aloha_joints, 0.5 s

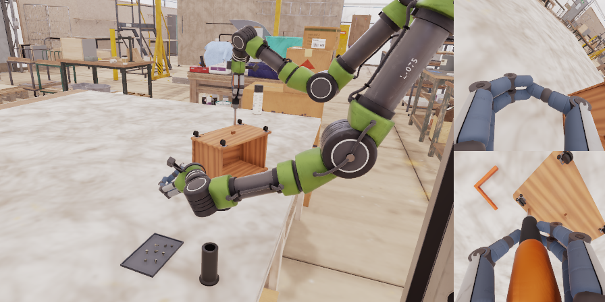R joints 10 30 90 -28 -91 -138, 649 -369 309, 3 3 -100, -51 86 1, 18, tips 0 -18 144, 12 19 145, -12 15 146. L joints 7 15 53 100 -65 15, 695 133 128, 84 -36 -41, -14 -86 49, 0, tips 0 5 129, 12 -4 130, -12 -4 131. Torso joints 715. Base. Camera 247 913 565, 30 -89 -35, -94 -33 4
[0.121, 0.267, 0.929, 1.749, -1.139, 0.270, 0.00, 0.000, 0.005, 0.129, 0.012, -0.004, 0.130, -0.012, -0.004, 0.131, 0.177, 0.525, 1.578, -0.482, -1.587, -2.401, 0.14, 0.000, -0.018, 0.144, 0.012, 0.019, 0.145, -0.012, 0.015, 0.146, 0.715, 0.000, 0.000, 0.000]

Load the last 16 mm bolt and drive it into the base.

[0.120, 0.270, 0.926, 1.749, -1.137, 0.269, 0.00, 0.000, 0.004, 0.129, 0.012, -0.004, 0.130, -0.012, -0.003, 0.130, 0.178, 0.512, 1.560, -0.477, -1.567, -2.389, 0.03, 0.000, -0.001, 0.137, 0.012, 0.005, 0.140, -0.012, 0.000, 0.139, 0.714, 0.000, 0.000, 0.000]
